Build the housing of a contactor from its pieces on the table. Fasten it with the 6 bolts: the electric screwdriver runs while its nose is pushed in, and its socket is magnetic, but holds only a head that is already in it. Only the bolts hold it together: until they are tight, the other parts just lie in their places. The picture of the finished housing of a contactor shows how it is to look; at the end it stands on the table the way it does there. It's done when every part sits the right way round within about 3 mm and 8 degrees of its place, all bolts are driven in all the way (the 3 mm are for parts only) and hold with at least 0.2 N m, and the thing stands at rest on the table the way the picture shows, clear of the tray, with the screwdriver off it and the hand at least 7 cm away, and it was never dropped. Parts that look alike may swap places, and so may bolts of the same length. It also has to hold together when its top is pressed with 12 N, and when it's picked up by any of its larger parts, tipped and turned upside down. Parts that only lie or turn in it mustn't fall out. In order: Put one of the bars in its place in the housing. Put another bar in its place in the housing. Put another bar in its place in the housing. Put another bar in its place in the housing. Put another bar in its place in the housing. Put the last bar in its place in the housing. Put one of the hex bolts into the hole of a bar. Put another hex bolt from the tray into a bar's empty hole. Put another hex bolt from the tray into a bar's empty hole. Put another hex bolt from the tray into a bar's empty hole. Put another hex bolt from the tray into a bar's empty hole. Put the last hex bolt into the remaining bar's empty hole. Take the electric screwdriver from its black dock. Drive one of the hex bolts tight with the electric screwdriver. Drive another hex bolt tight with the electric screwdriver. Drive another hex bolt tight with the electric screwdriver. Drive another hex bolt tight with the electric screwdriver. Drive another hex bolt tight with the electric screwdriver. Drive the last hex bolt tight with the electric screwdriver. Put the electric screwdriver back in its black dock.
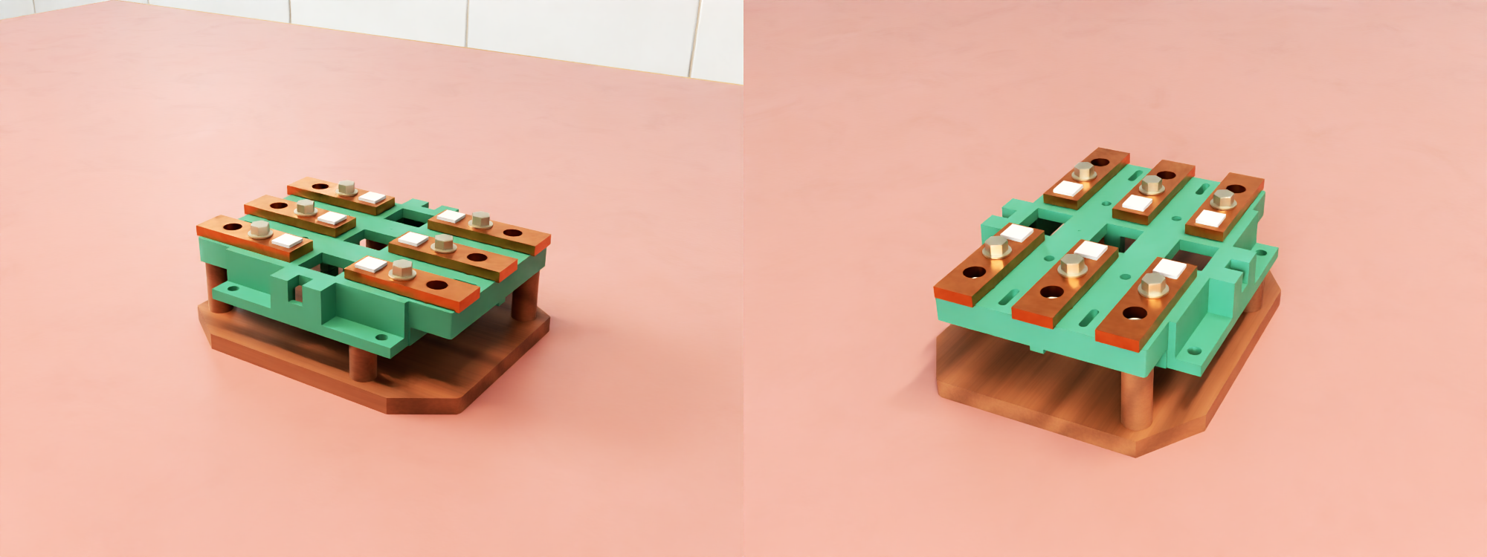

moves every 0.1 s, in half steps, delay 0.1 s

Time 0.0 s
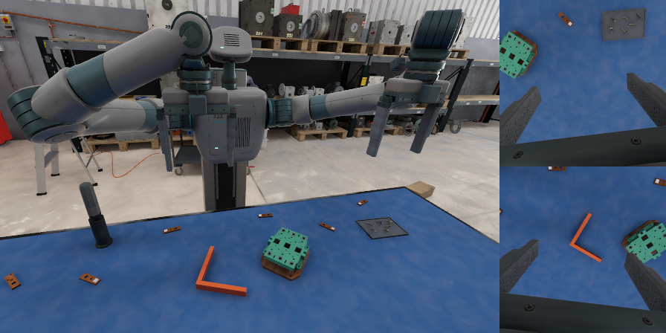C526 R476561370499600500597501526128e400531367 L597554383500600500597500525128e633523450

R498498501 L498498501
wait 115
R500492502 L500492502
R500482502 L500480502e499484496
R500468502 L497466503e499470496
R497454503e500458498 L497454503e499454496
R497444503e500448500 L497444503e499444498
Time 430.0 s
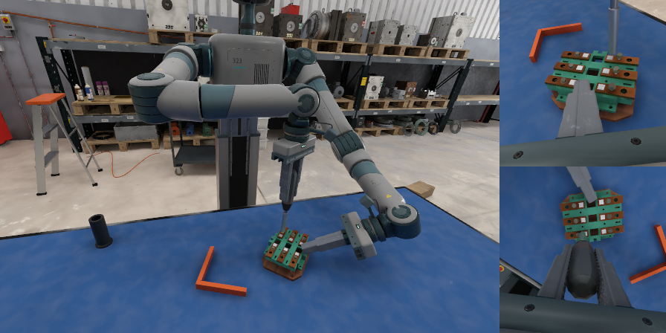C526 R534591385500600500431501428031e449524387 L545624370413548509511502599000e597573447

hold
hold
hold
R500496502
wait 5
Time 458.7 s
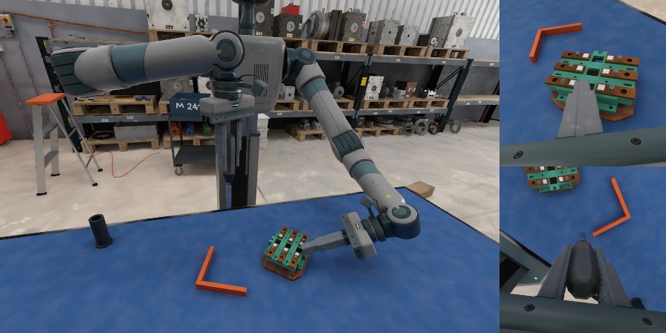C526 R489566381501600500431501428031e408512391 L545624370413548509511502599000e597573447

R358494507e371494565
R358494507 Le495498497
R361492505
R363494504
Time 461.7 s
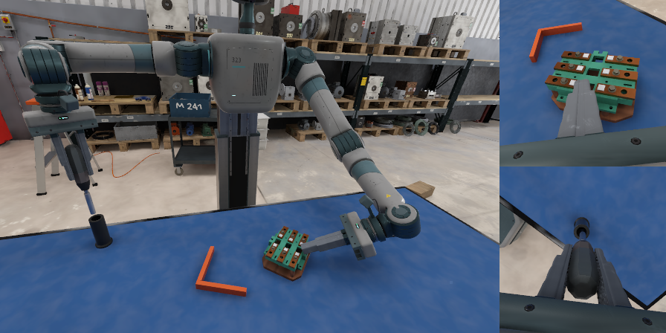C526 R392578384501600501431501428031e343507454 L545624370413548509511502599000e597572447

R501498502 L501508506
R503502503 L501502504
R503510503 L501492504
R505524503 L507470504
R505542505 L516446504
R504560507 L539424501
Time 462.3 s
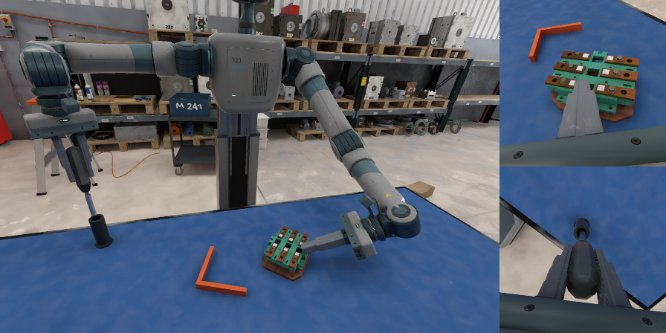C526 R392580384501600501431501428031e343508454 L545623370413549509511501599000e597573447

R502574509 L558418500500500500540
R501580506 L577420496500500500540
R501578504 L582428493500500500540
R501570504 L578442494500500502540
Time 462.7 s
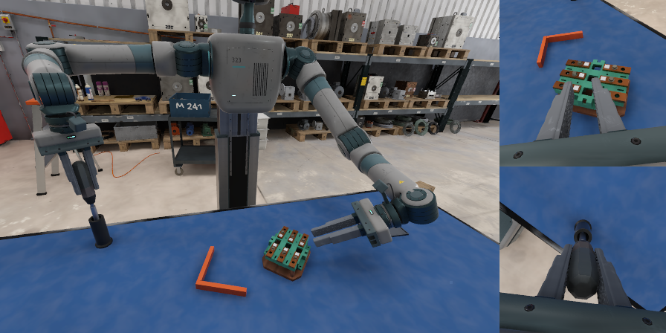C526 R393591384501600501430501428031e344509453 L553611369414550509511501599040e604569448

R501556502 L565456497500500502540
R501540504 L546470499500500500529
R499526504 L527480500
hold
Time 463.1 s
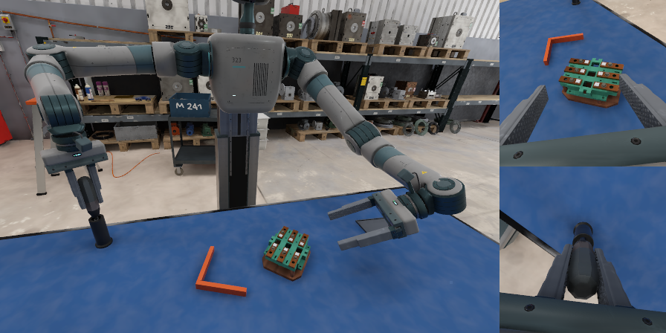C526 R393602385501600501431501428031e344512451 L564603368413549509511501599109e609563447

L505496503
hold
hold
hold
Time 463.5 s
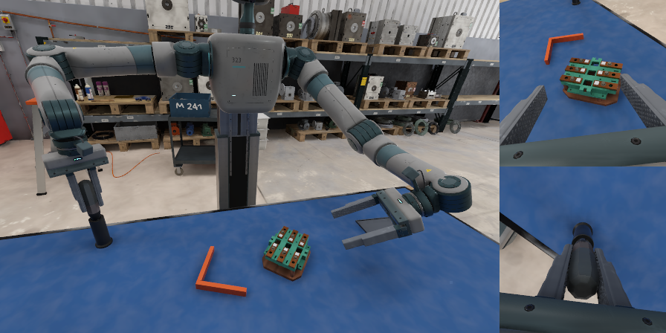C526 R392604385501600501431501428031e344512451 L565602368414550509511501599109e610562446

hold
R503496503
R506500501
R506504499
R506506499
R504506501
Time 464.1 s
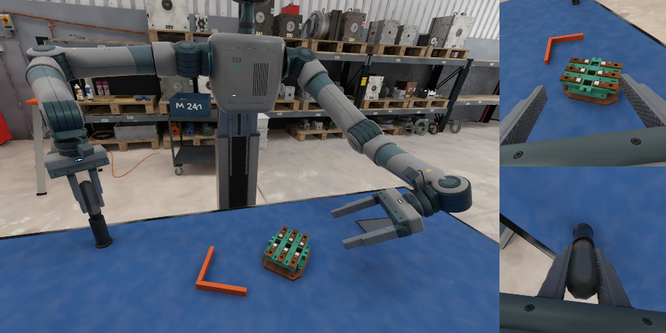C526 R393605384501600501431501428031e345512451 L565602368414550509511501599109e610562446

R501496502
R504494501
R504492501
hold
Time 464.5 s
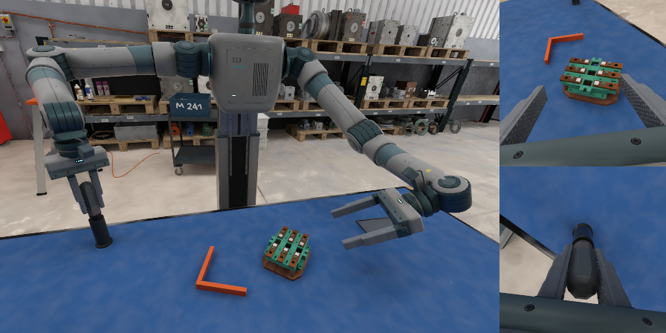C526 R393606384500600501431501428031e345513450 L565602368414550509511501599109e610562446

hold
hold
R504494501498500500521
R504496501499500498500
R503498503
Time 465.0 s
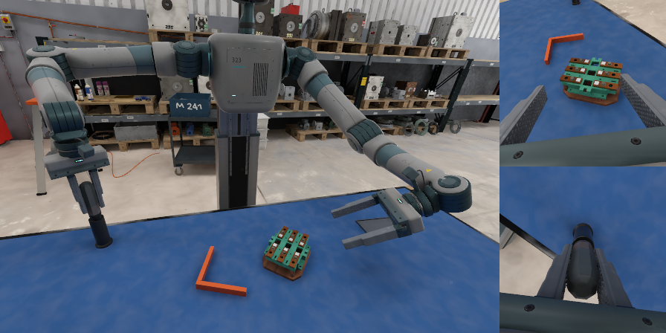C526 R393605384500600501431501428045e345513450 L565602368414550509511501599109e610562446

hold
R501500504500500500504
R501490504
R501476502
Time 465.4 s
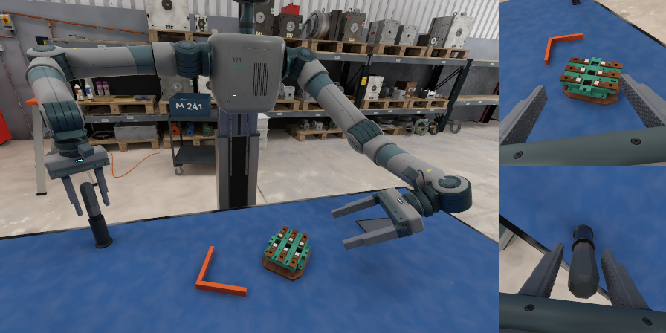C526 R393605384501600501431501428056e345512451 L565602368414550509511501599109e610562446

R501450502
R503426503
R501404502
R501390502
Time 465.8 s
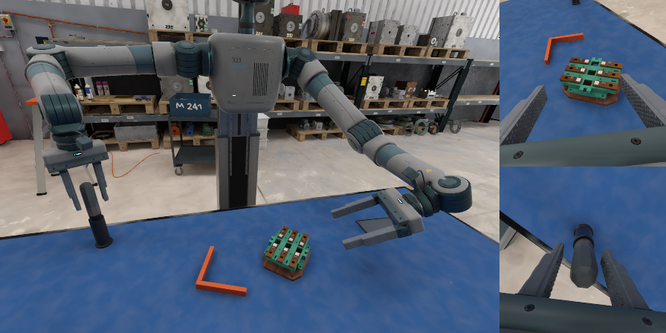C526 R393599384501600501431501428056e344511452 L565602368414550509511501599109e610562446

R501390502
R500400502
R500422502
R499446504
